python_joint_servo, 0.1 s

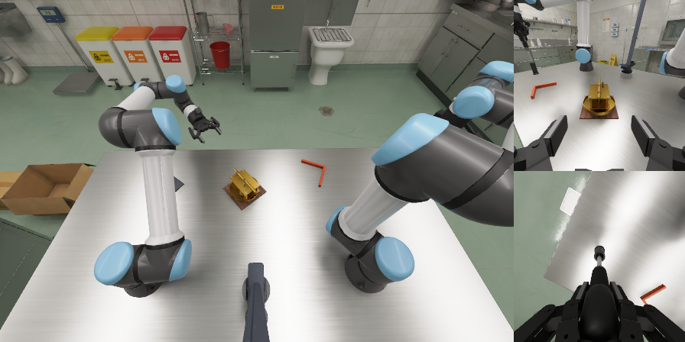R joints -50 -4 102 98 90 100, 456 -684 294, 0 0 -100, -50 87 0, 35. L joints -5 51 53 29 58 8, 624 207 183, -76 -61 -22, -63 78 0, 85. Camera -86 -1 856, 60 -1 -80, -2 -100 0
right.servo_j([-0.872, -0.076, 1.782, 1.705, 1.571, 1.745])
right.gripper.move(0.035)
left.servo_j([-0.090, 0.895, 0.922, 0.513, 1.006, 0.148])
left.gripper.move(0.085)

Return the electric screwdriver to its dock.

right.servo_j([-0.874, -0.069, 1.838, 1.770, 1.571, 1.743])
right.gripper.move(0.026)
